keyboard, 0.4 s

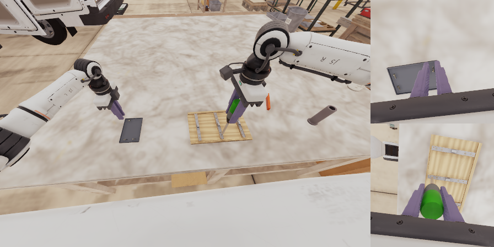R 178 377 297, -2 100 0, -9 0 100, 37. L -332 504 397, 1 100 0, -5 0 100, 14. Base. Camera 555, 0 82 57, 100 0 0

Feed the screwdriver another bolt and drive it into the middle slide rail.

R> f10 s1 x10
